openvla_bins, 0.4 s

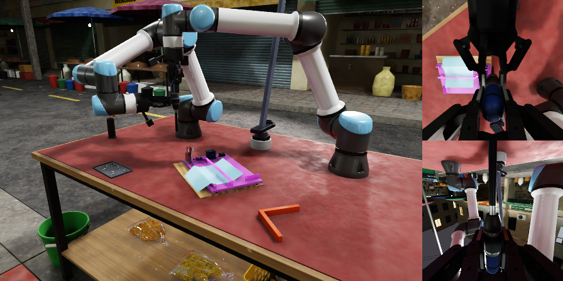R -154 -161 1157, 91 -13 39, -41 -28 87, 29. L -143 -212 1146, 0 95 31, -41 -29 87, 29. Camera 482, 0 -95 -31

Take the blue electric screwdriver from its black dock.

128 128 128 128 128 128 133 128 128 128 128 128 128 0
